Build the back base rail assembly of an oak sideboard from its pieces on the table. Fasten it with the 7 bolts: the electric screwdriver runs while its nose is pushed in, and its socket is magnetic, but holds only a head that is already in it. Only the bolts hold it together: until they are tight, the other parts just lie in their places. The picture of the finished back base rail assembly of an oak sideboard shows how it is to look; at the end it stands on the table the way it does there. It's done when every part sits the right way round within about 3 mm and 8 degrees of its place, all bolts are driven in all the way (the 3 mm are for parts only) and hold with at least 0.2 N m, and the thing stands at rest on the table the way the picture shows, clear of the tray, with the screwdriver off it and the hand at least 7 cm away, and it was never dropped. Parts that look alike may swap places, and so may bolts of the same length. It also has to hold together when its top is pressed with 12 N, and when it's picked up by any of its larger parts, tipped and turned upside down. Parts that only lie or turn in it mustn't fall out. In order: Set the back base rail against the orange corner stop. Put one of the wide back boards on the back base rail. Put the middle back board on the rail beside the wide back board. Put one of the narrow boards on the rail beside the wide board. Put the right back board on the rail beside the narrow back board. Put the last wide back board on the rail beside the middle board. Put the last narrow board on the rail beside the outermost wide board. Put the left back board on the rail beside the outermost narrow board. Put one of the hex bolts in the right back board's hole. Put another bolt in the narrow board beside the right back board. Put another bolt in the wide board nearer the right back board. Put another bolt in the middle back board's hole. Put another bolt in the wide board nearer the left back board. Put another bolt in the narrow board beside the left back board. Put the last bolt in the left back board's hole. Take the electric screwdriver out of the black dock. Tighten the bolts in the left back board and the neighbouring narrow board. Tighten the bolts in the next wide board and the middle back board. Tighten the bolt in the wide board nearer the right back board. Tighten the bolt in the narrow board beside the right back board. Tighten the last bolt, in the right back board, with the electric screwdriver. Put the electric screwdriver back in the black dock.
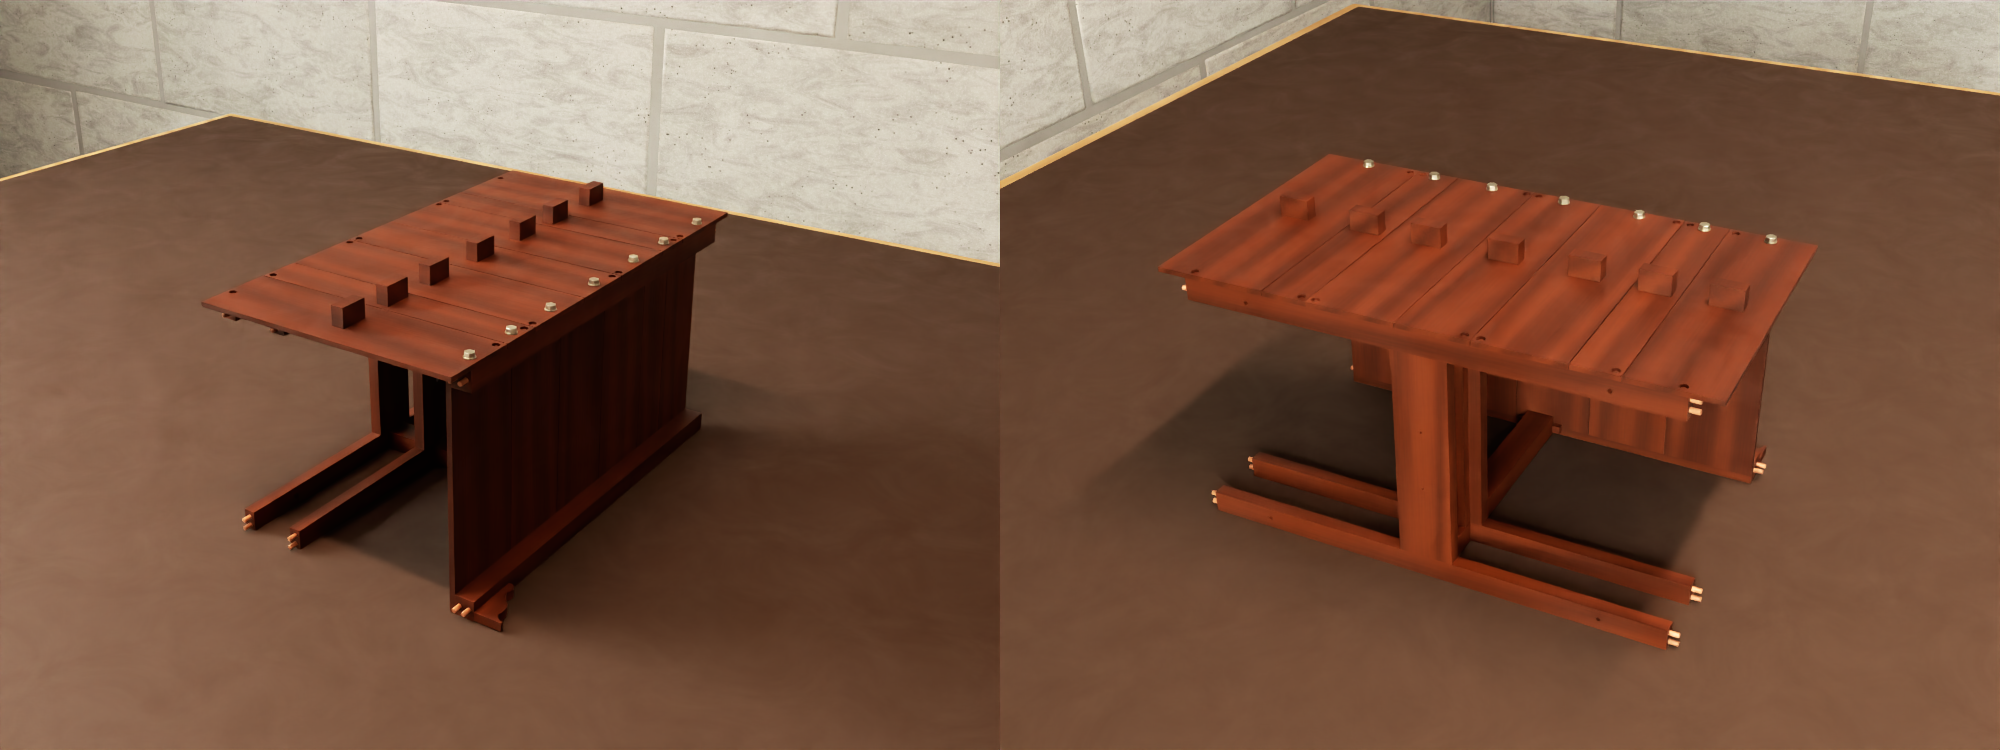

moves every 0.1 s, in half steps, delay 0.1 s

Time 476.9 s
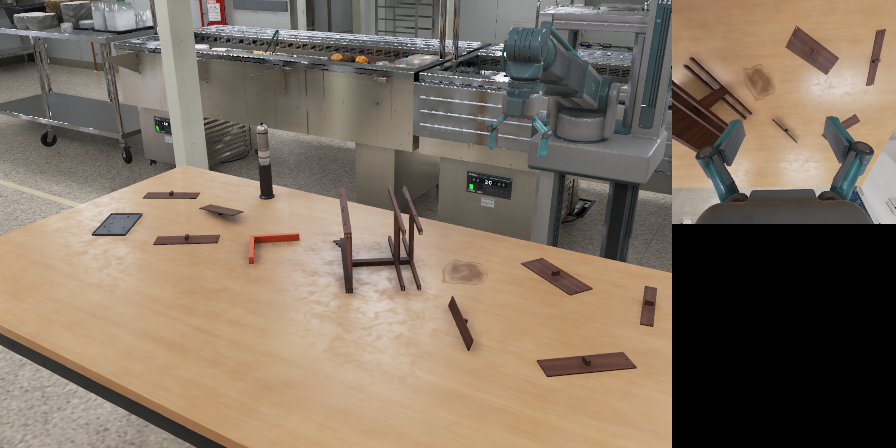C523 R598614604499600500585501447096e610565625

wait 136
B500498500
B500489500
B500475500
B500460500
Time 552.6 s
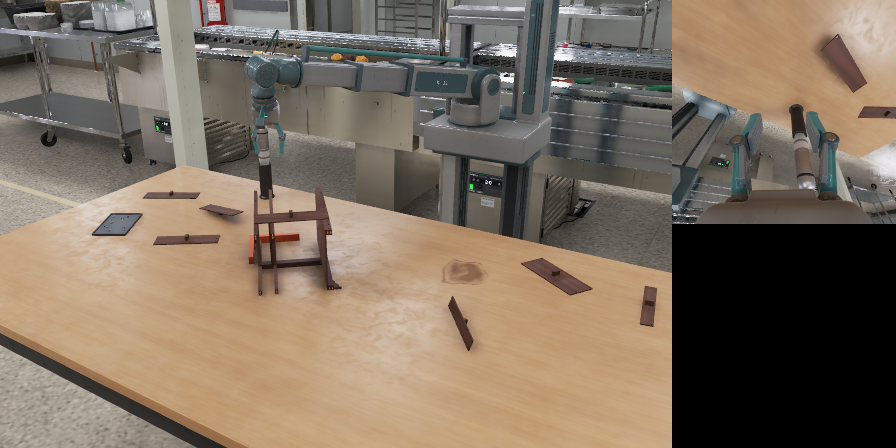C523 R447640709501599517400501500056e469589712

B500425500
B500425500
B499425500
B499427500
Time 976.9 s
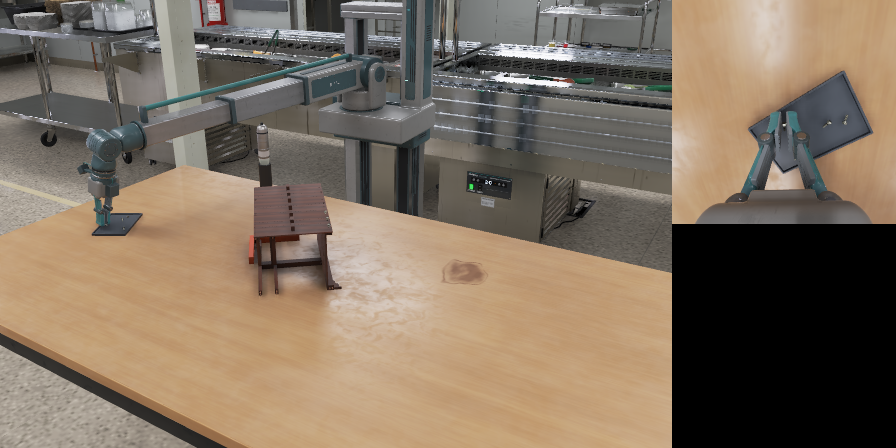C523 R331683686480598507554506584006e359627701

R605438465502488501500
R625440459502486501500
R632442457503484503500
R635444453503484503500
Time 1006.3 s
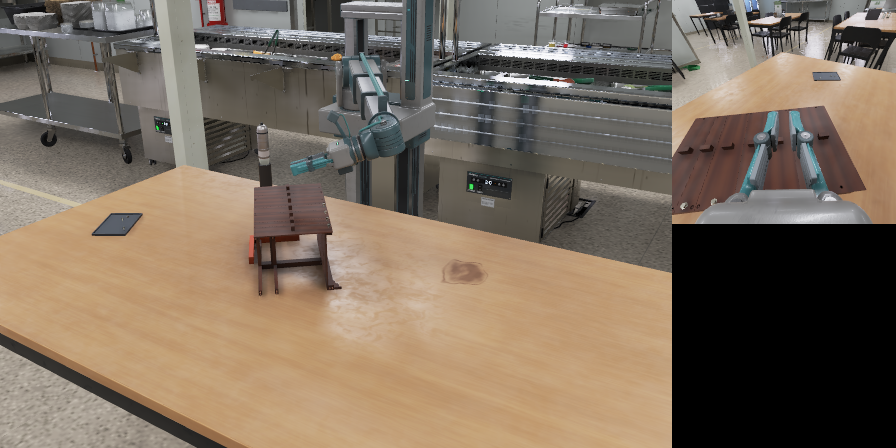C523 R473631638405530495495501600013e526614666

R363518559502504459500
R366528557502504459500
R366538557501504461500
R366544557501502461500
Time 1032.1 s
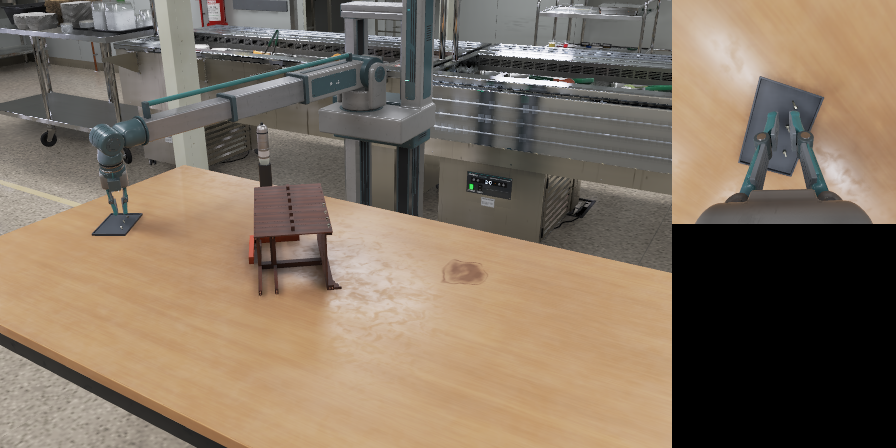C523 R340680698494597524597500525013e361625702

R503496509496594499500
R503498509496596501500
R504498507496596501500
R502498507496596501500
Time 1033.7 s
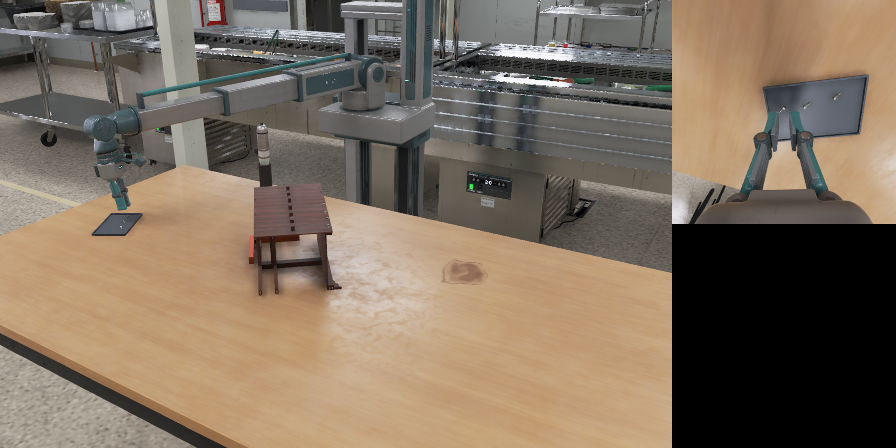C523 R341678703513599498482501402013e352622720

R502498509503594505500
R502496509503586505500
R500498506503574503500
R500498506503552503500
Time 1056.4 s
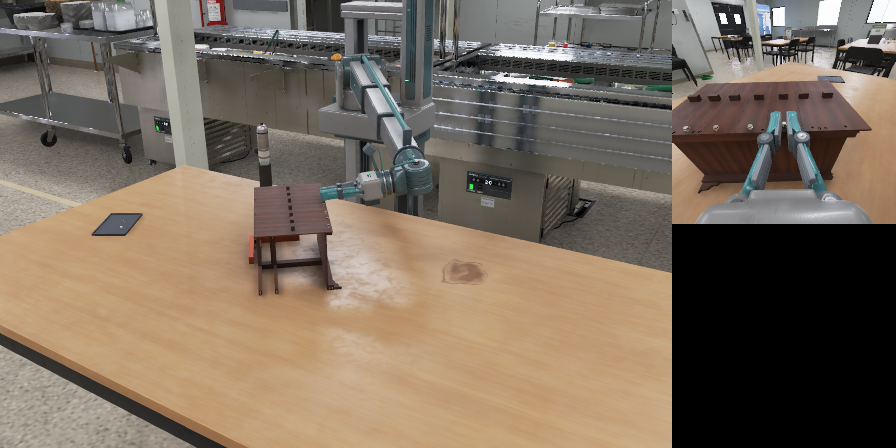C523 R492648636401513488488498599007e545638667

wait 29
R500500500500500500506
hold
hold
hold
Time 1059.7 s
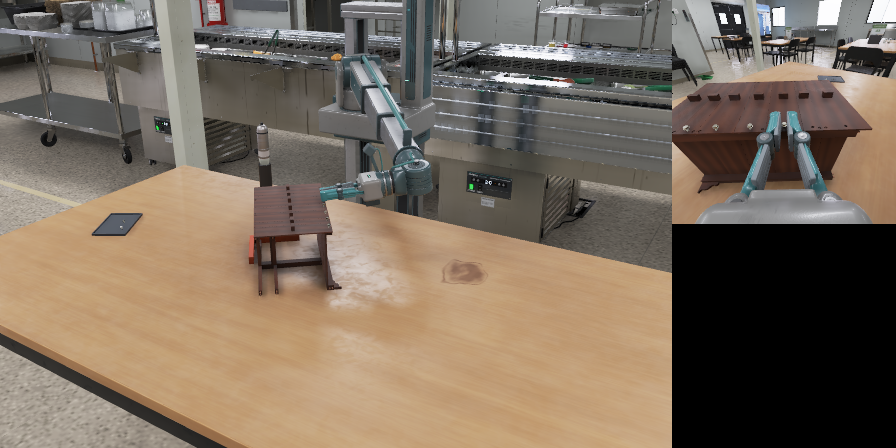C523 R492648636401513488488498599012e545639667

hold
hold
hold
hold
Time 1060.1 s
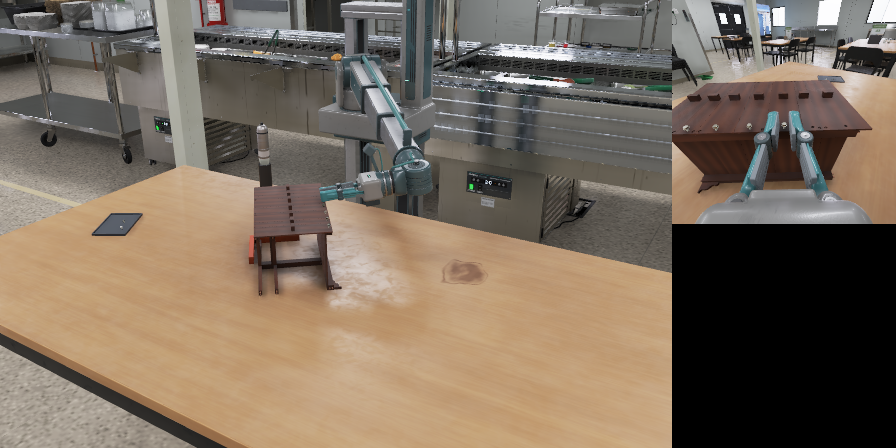C523 R492648636401513488488498599013e545639667

hold
hold
hold
hold
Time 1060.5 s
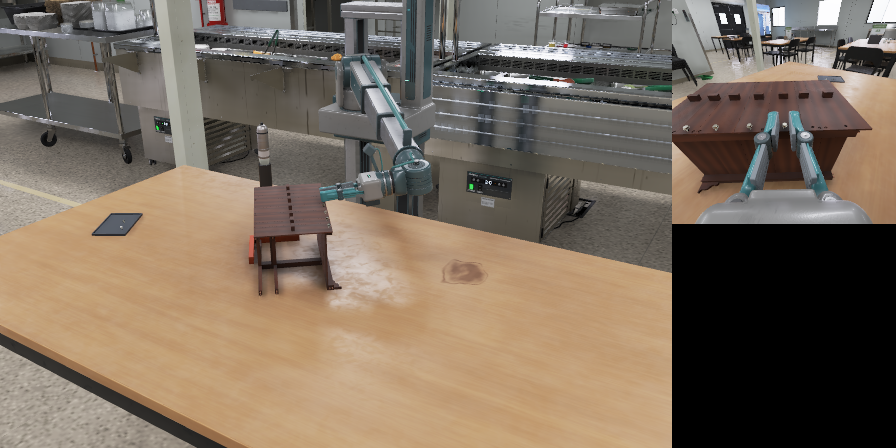C523 R492648636401513488488498599013e545639667

hold
hold
hold
hold
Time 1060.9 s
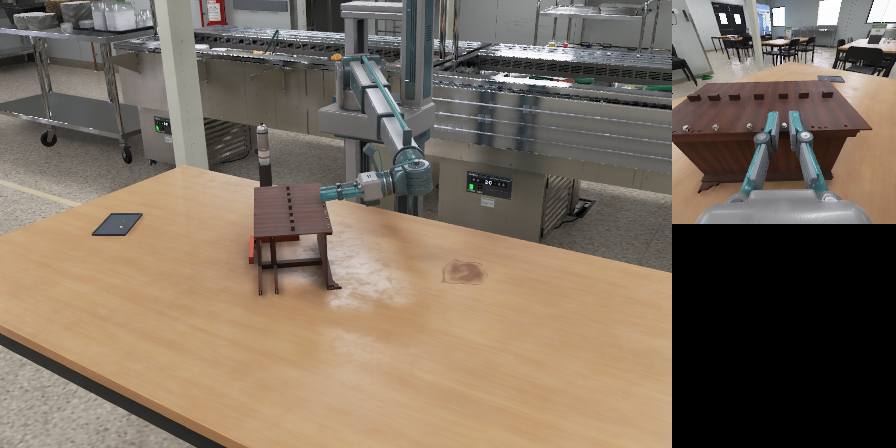C523 R492648636401513488488498599013e545639667

hold
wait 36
R506498502
R518492501
R532478504
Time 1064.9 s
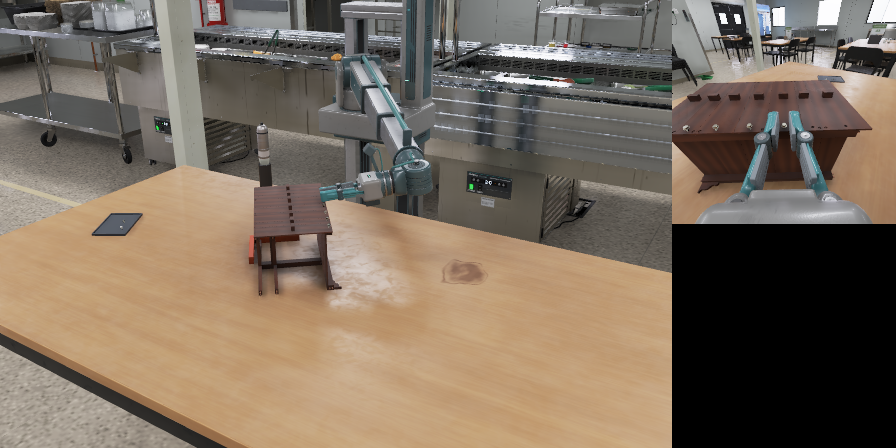C523 R492648636401513488488498599013e545639667

R546460508
R533448516499504496500
R483448528500512485500
R427460541499518477500
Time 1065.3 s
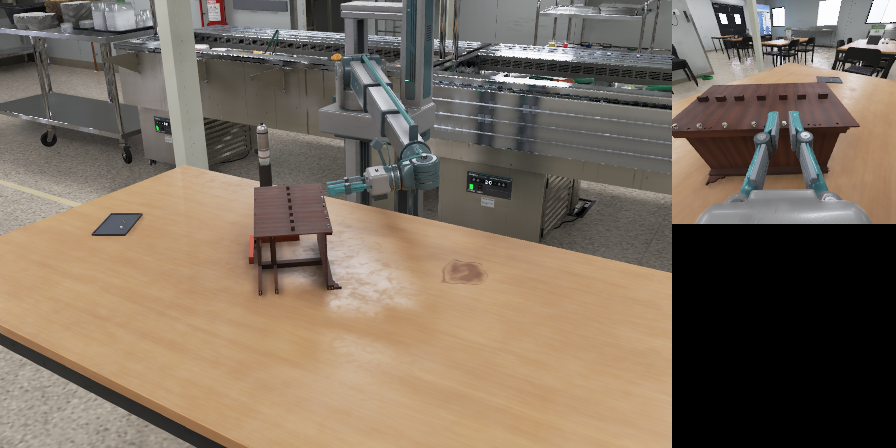C523 R497645636401513488488498599013e550634668

R383476548497524470500
R362486550495526467500
R357492551494528465500
R355494552494528465500
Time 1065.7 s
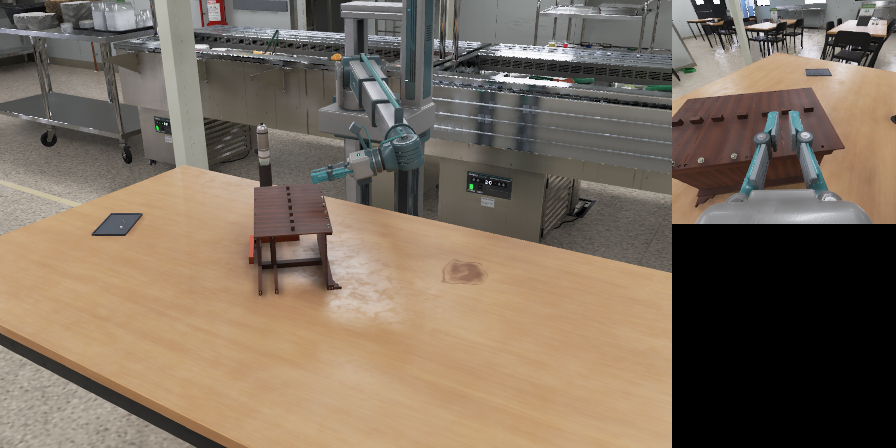C523 R487639642403524497497500600013e537623669

R353496551491528466500
R353498551491528466500
R353498549489528467500
R355498550489528467500
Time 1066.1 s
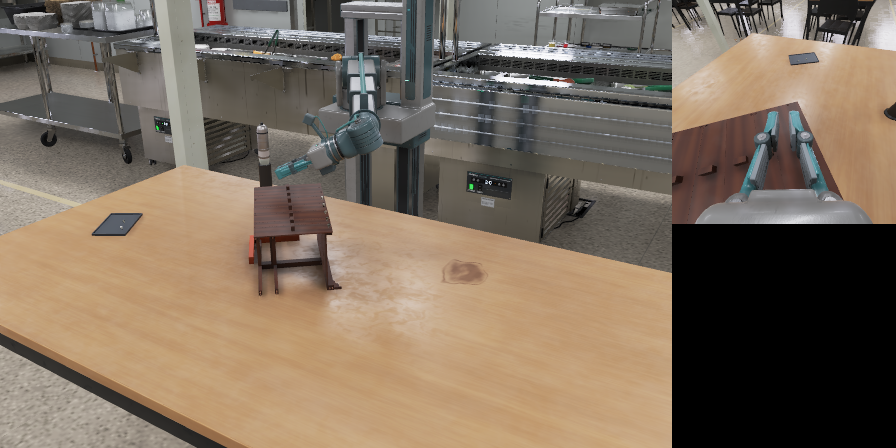C523 R462638651411543511514503599013e513614669

R357502553487528467500
R358504553487528467500
R357510551487528467500
R358516549487528469500
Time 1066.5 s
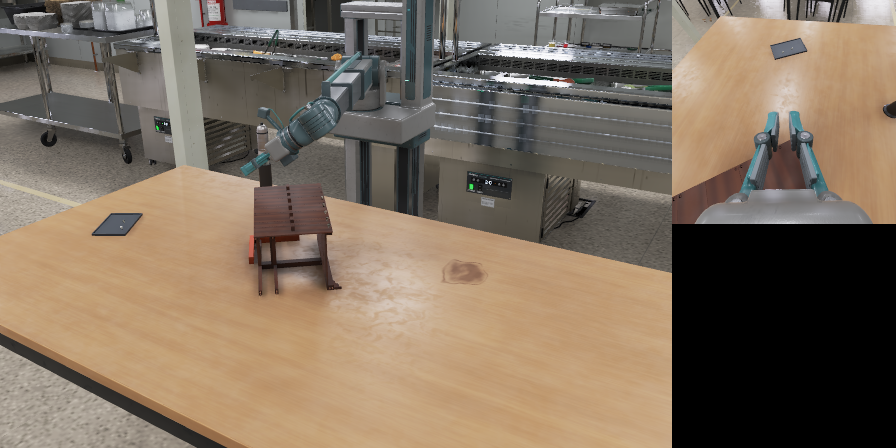C523 R443638658420557520527505596013e488606672

R360522549485530468500
R362528550484530470500
R362536548482530469500
R363544546482530471500
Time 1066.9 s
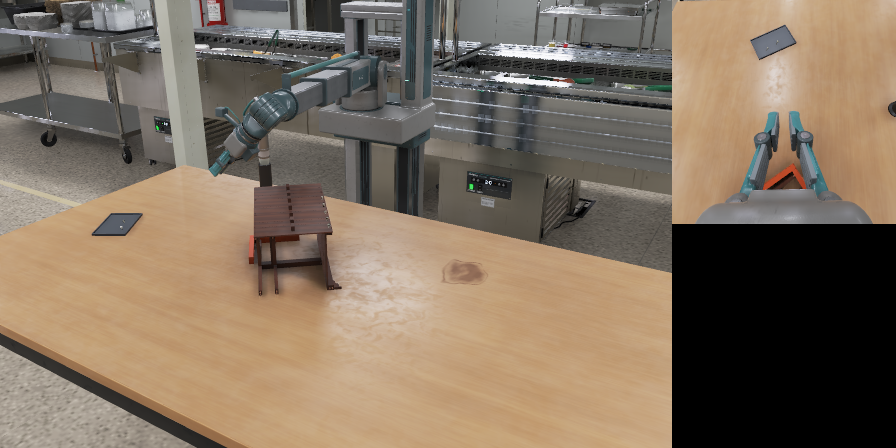C523 R418641666437573526544506589013e461602675

R363548546482530471500
R362552548482530471500
R362554548482530471500
R363556546479530473500
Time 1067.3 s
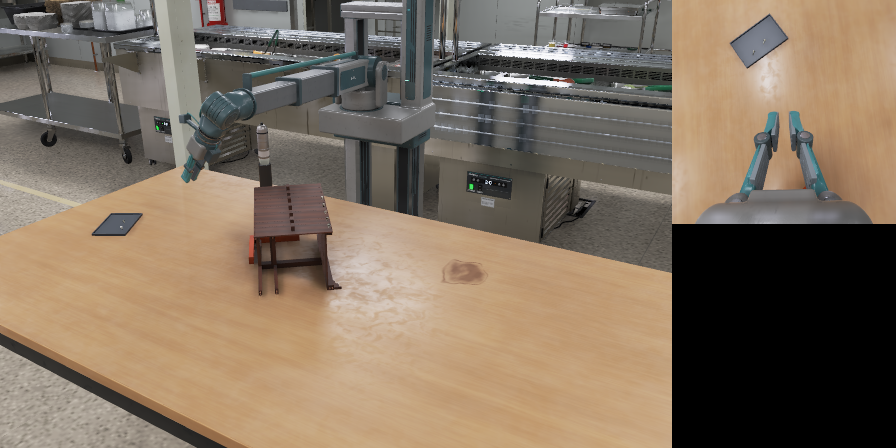C523 R400647672451583528557506582013e434602680

R365556545479530473500
R367554545477530474500
R367554547477530474500
R367554547477530474500
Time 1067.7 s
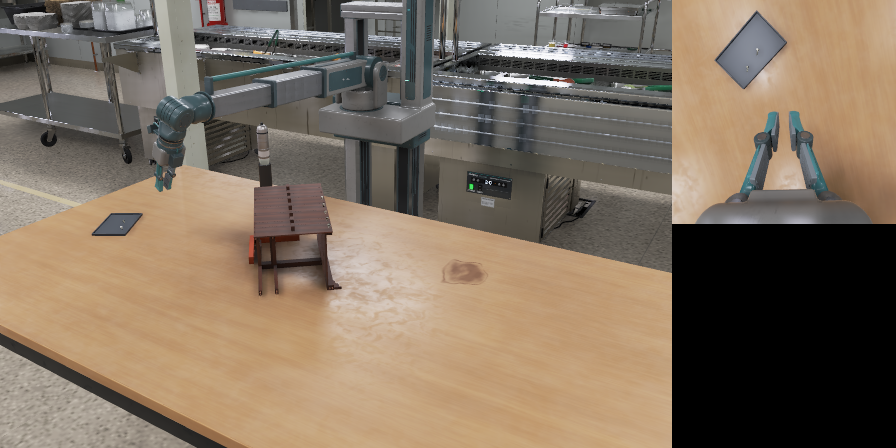C523 R377657680470592524572505569013e407606688

R367554547477530474500
R370556544476528476500
R381562541477526478500
R399566536481522482500
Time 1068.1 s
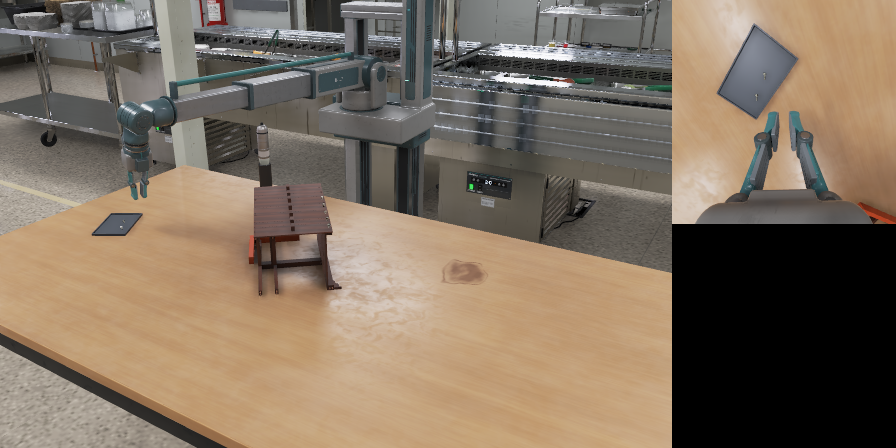C523 R357665687487598516582502557013e380610698

R432566525487516488500
R462556514
R486536504
hold
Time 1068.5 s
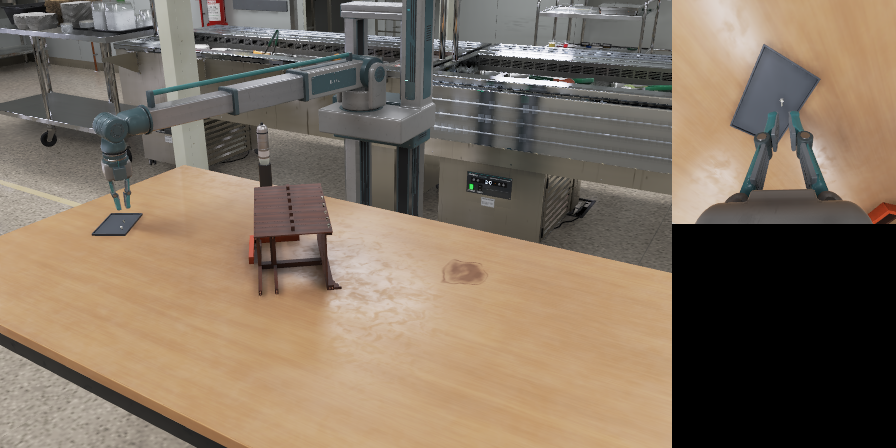C523 R344674692496600509587500549013e363618705

R498508501
hold
hold
hold
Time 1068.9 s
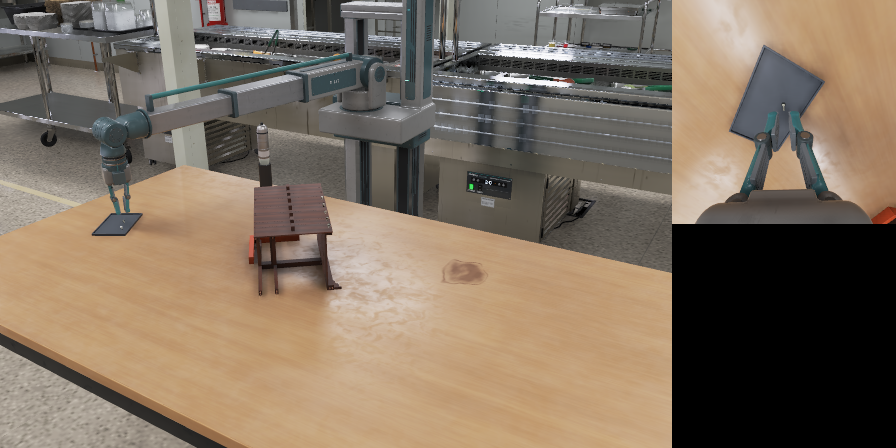C523 R343677692496600508588499548013e363620706

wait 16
R499506504
R495516509
R492528514
R490538518
R491538516498500501500
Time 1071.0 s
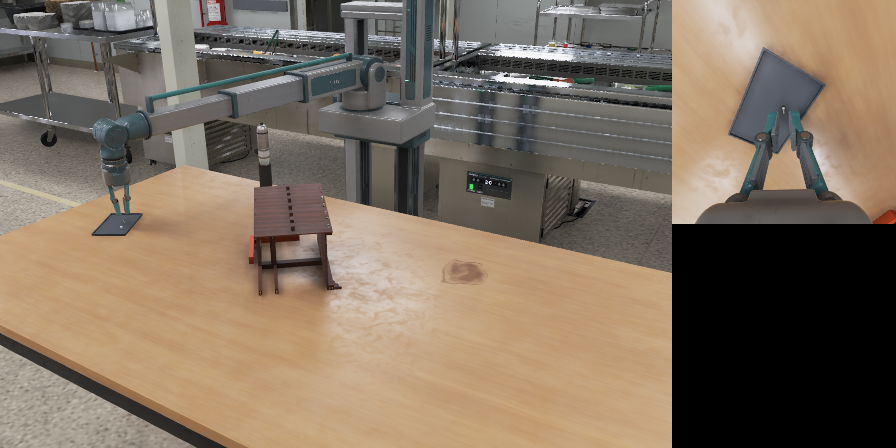C523 R343678693496600508588500548013e362622707

R494534513
R496526507
R499518502500500500500
R500512500
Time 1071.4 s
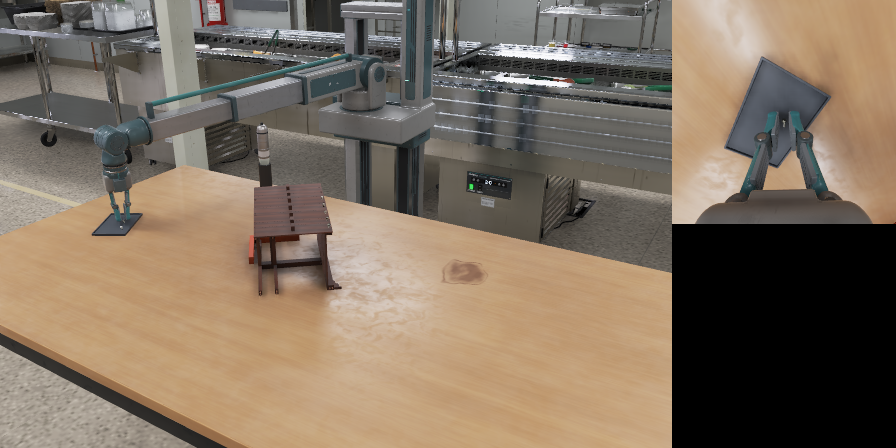C523 R342684695496600507588500548013e361627709

hold
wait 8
R500500500
R500500500500500500494
R500498500500500500494
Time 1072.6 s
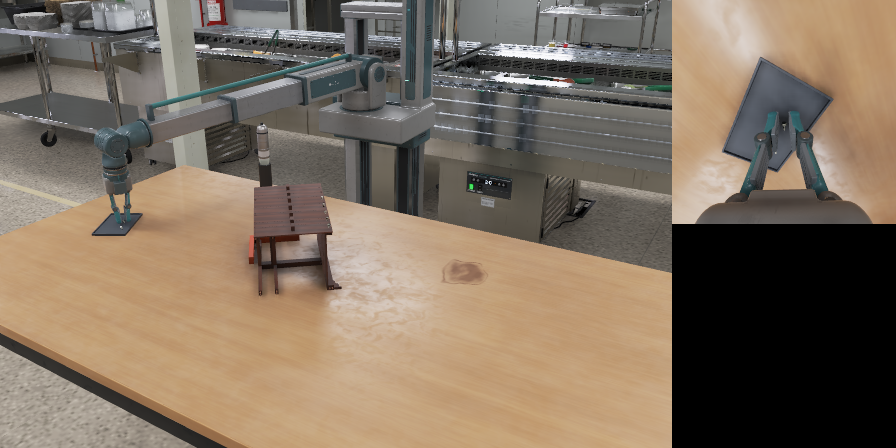C523 R342686695496600507588500548013e361628709

R500500500500500500494
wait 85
R500498500
R502486499
R505466497
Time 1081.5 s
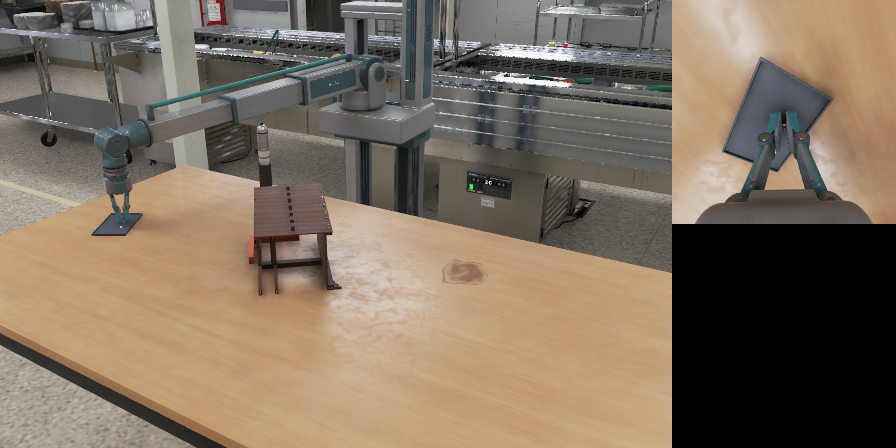C523 R342686695496600507588500548007e361628709

R529450488500494500500
R563440477502486501500
R596438466502478501500
R618436463502474501500
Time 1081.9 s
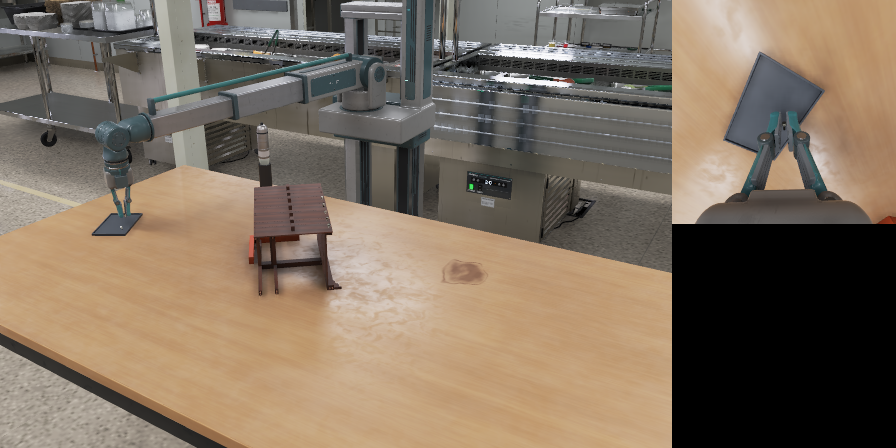C523 R345680694496600507587500550007e364623708

R626438463502472501500
R633440461504472501500
R634440459505470504500
R634440459505470504500
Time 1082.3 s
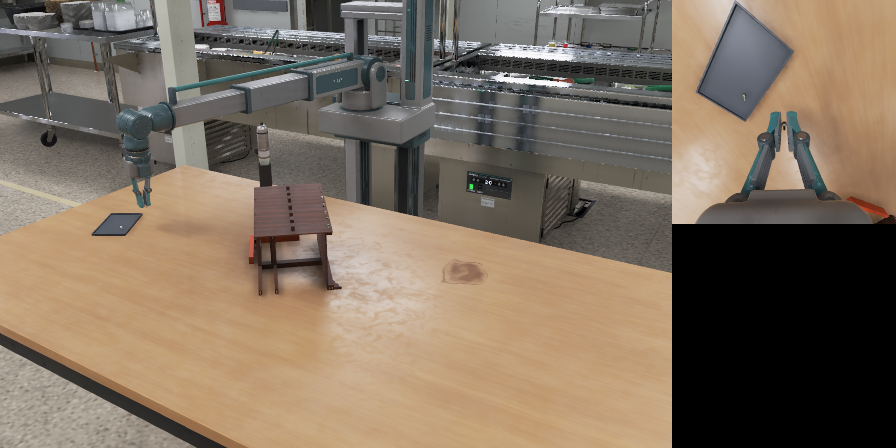C523 R363670688494599508579500561007e382614703

R634440459506470506500
R632440458508470509500
R634438459510470509500
R631440460509470511500
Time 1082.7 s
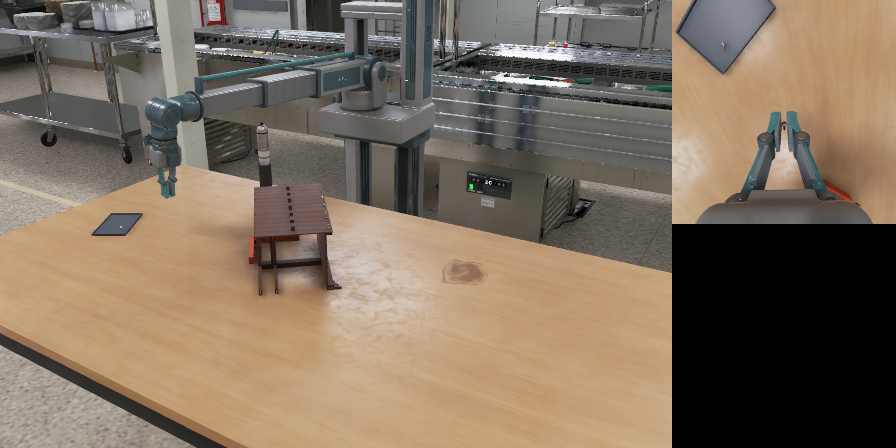C523 R383661682489599510568500573007e403606697

R631438462510472514500
R628436464512472516500
R629438462513472519500
R629440460513470521500
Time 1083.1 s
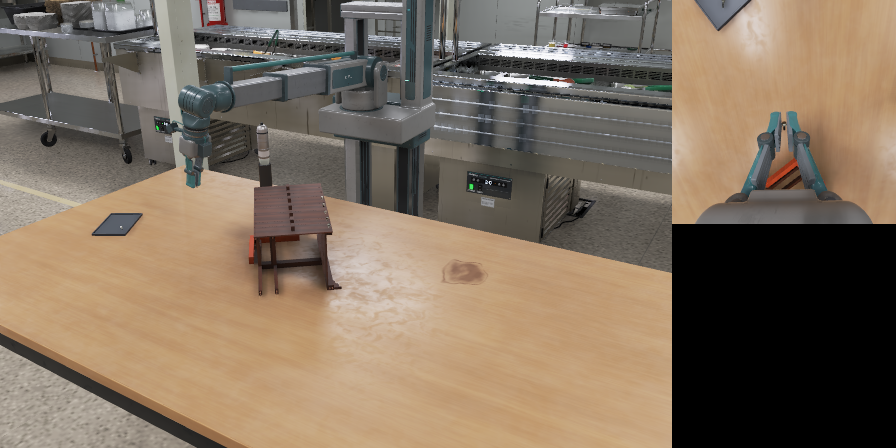C523 R401653677482598512558500582007e426599691

R629440460513470525500
R631442460515470527500
R631442462513470531500
R629442460513470533500
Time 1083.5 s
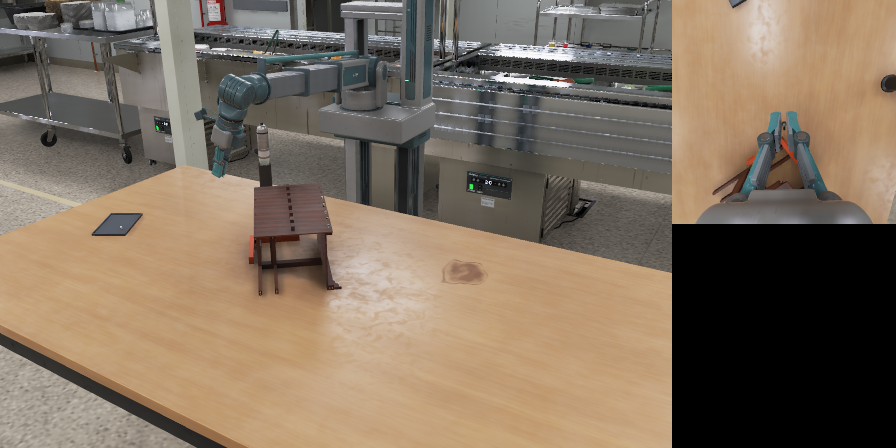C523 R423642670467593516543500591007e450593684

R629446460514472538500
R627450459513472540500
R625460459512474543500
R620466461510474543500
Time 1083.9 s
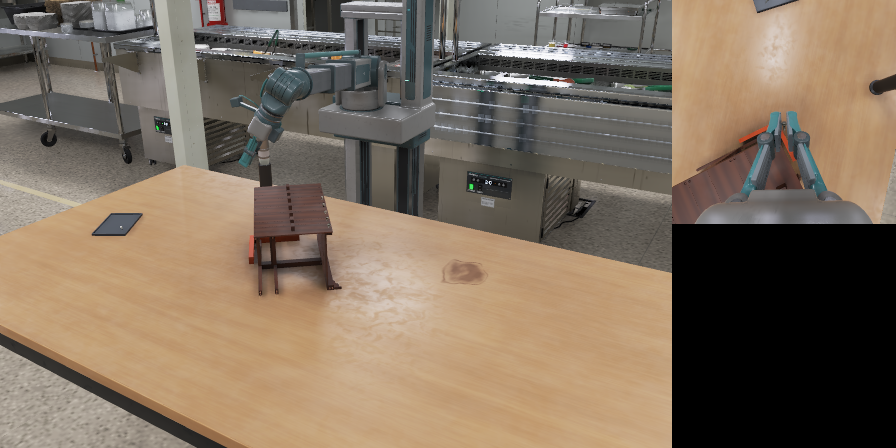C523 R443634664448584515528500596007e477590679

R616476462509474545500
R612486461507476546500
R610498462505476545500
R607508464504478547500
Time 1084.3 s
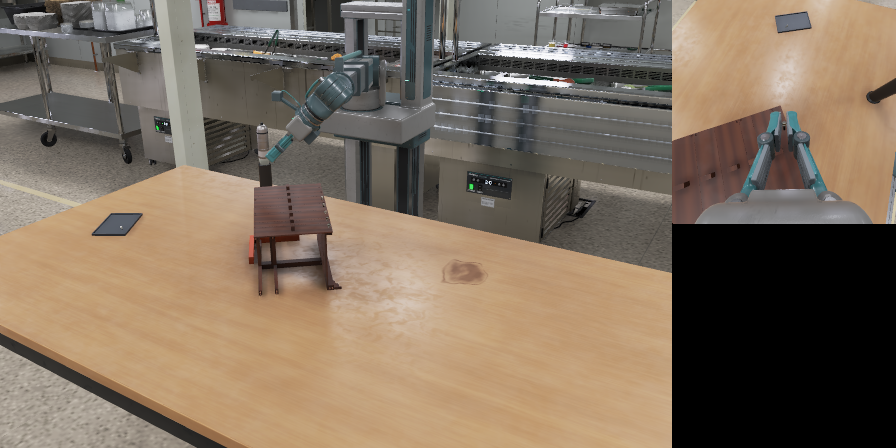C523 R460629658428569511515500599007e503593676

R602516466503478547500
R596522466502478549500
R591528469500480548500
R588530472500480548500
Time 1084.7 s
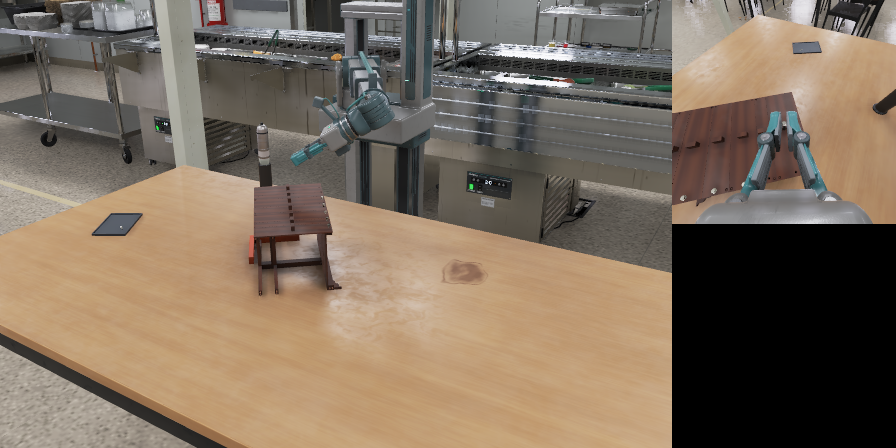C523 R476631652413549503503500600007e525605676

R583538473498480548500
R577544475498480549500
R554552479496484541500
R528556483497488530500
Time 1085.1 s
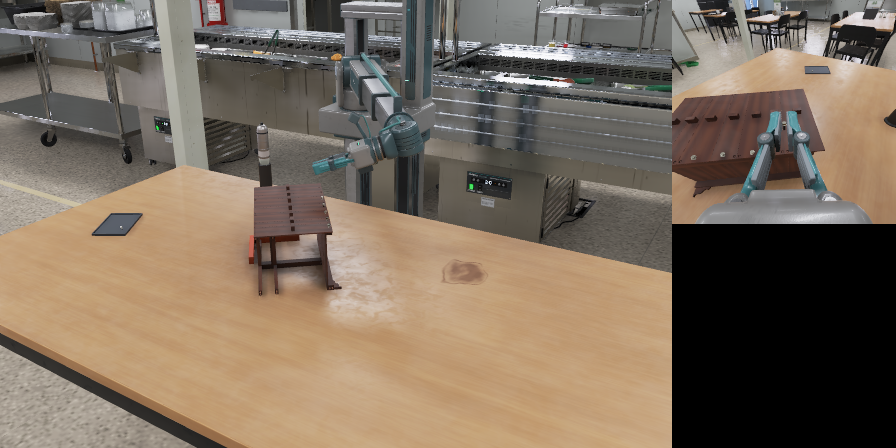C523 R489636648403525493492500600007e541621677

R503550489
R490540493
R489526497
R492514498
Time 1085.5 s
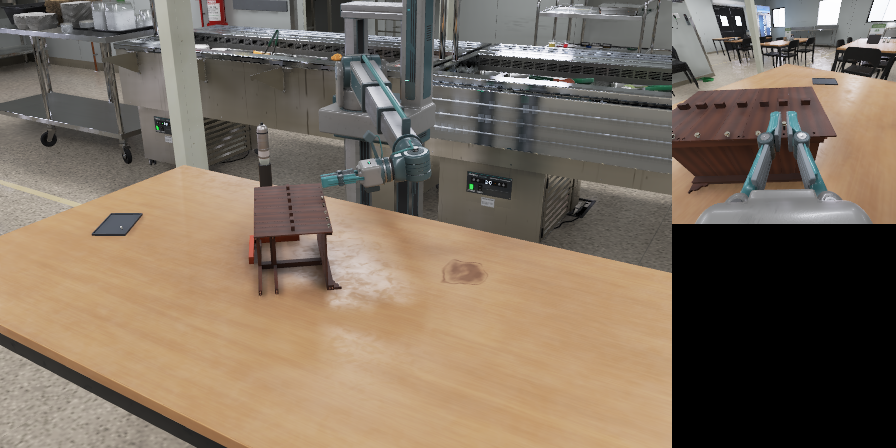C523 R492644646402512487487500599007e545635678

hold
R498504499500500500500
hold
hold
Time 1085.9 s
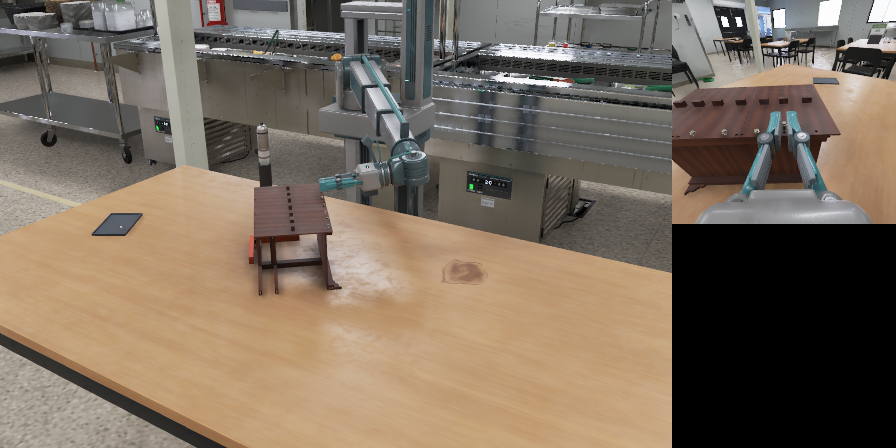C523 R491645646402512487487500599007e544637677

R500500500
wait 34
R498504499502506501500
R499508498502510501500
R499510498502510501500
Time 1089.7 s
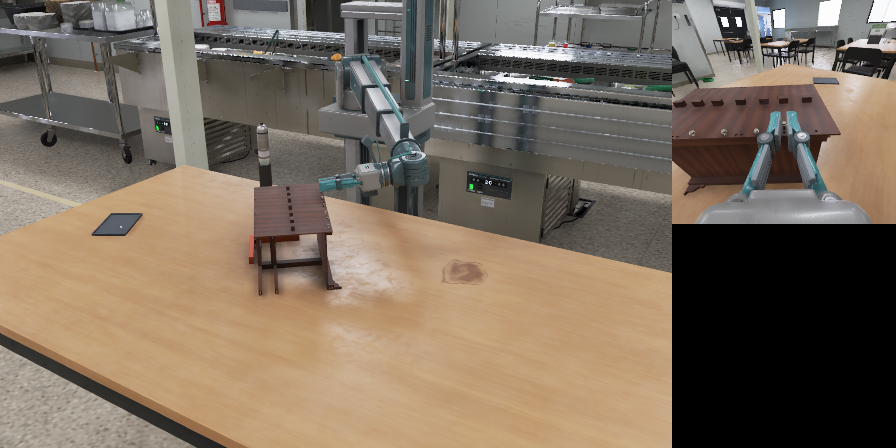C523 R491646646401512488488500599007e544637677

R499508498
R498506499
hold
R500504500
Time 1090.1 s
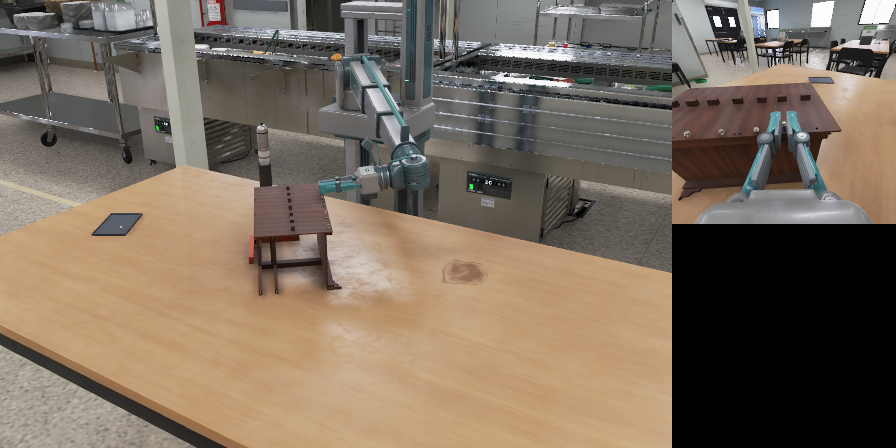C523 R491647645401511492492499600007e544638674

R500506500
hold
R500508500
R500500500
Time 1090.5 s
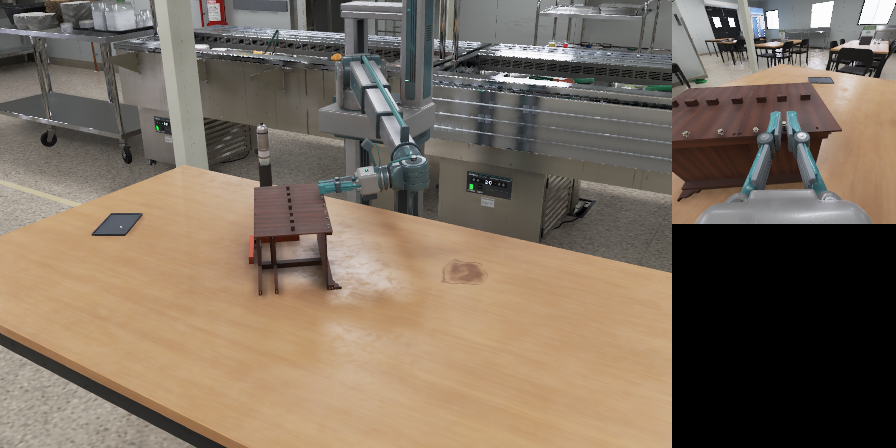C523 R491647645401511492492499600007e544638674

hold
hold
hold
hold
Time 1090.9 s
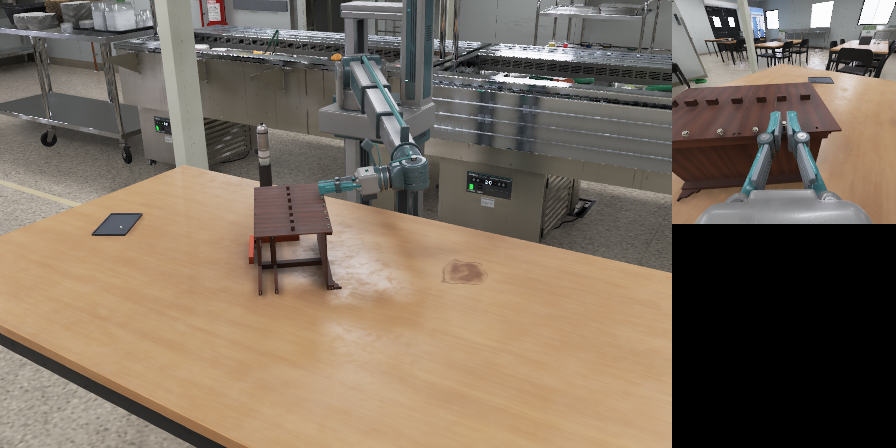C523 R491647645401511492492499600007e544638674

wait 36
R502498501
hold
hold
R502500501
R500502500
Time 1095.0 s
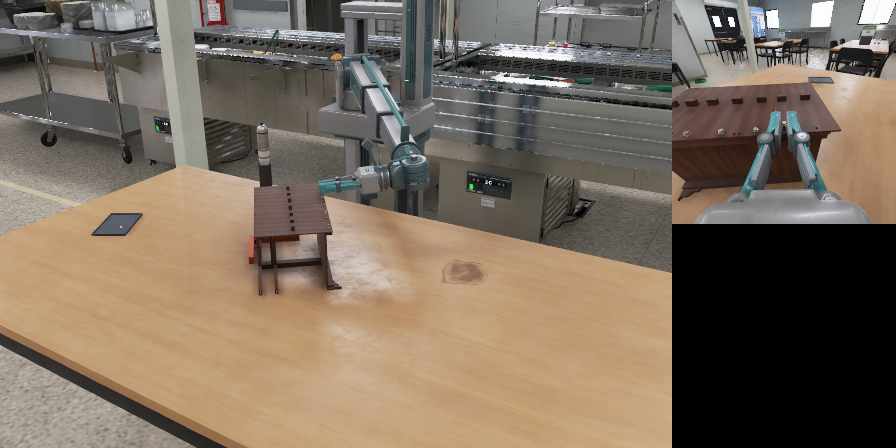C523 R491647645401512492492499600007e544638674

R500504500
hold
R501504498
R501504498
R500504500
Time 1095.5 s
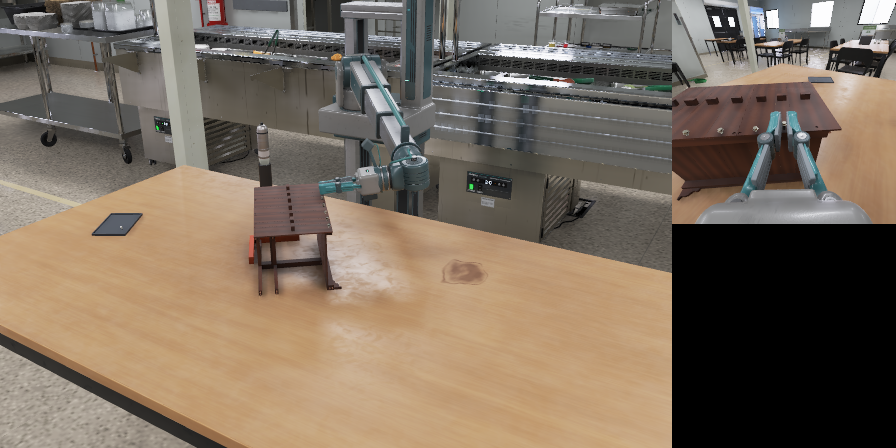C523 R491647645401511492492499600007e544638674

R500504500
hold
hold
hold
hold
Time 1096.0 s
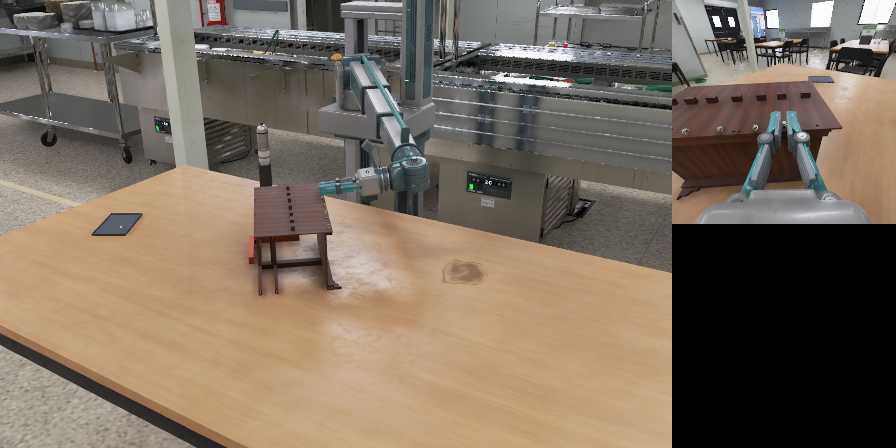C523 R491648645401511492492499600007e544639674

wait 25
R500500500500500500506
hold
hold
hold
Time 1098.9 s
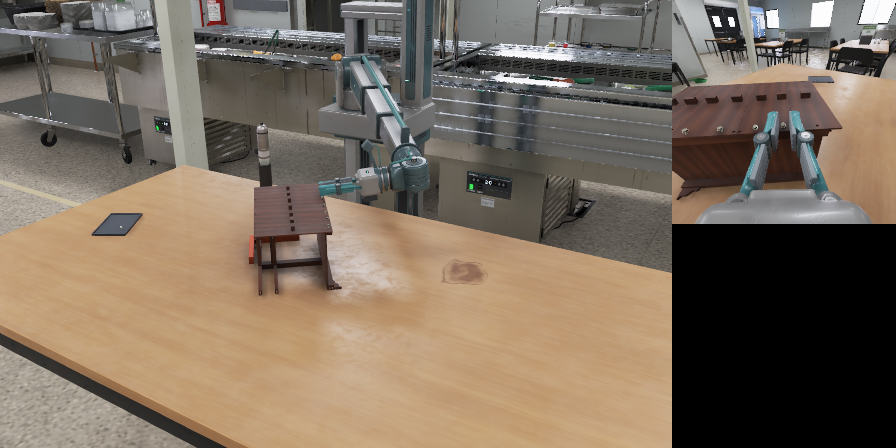C523 R491648645401511492492499600012e544639674

hold
hold
hold
hold
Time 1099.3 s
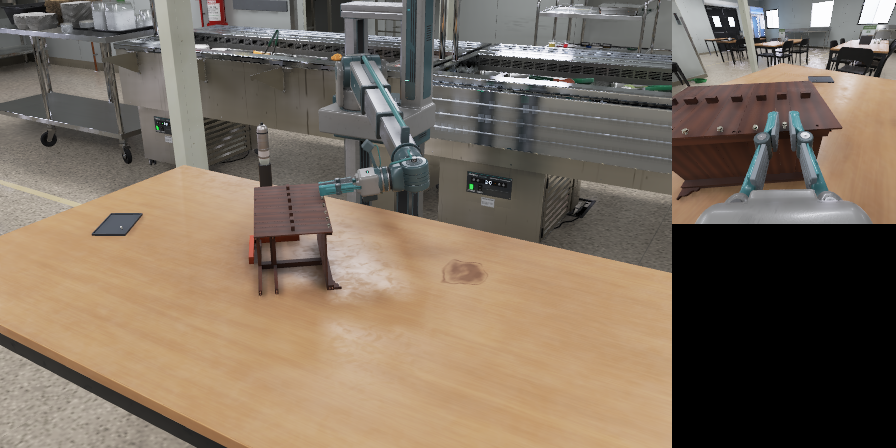C523 R491648645401511492492499600013e544639674

hold
hold
hold
hold
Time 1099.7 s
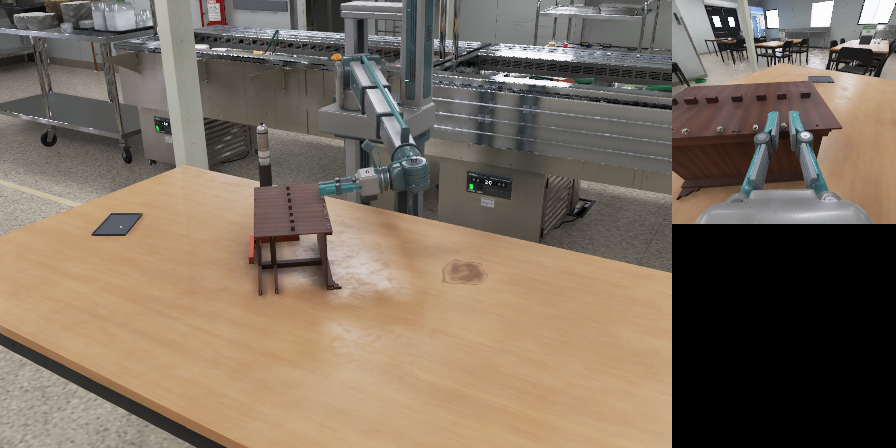C523 R491648645401511492492499600013e544639674

hold
hold
hold
hold
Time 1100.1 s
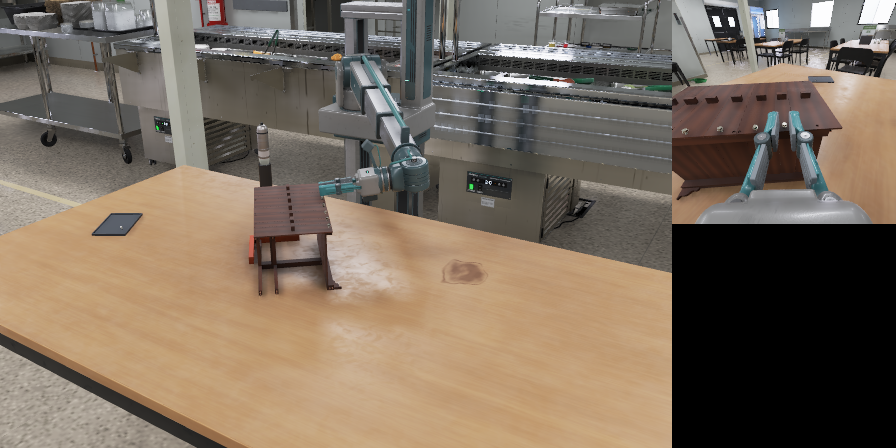C523 R491648645401511492492499600013e544639674

hold
hold
hold
hold
